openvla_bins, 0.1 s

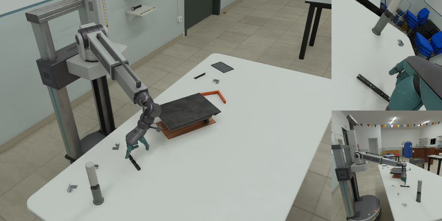R -141 205 1556, 5 82 57, -85 33 -40, 64, tips 15 -10 122, 16 103 119, 6 36 87, -9 32 78, -18 33 71. Base. Camera 1103, -4 -82 -57

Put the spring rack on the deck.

125 129 127 128 128 128 149 128 131 128 128 125 129 128 128 128 128 128 128 128 128 128 128 128 128
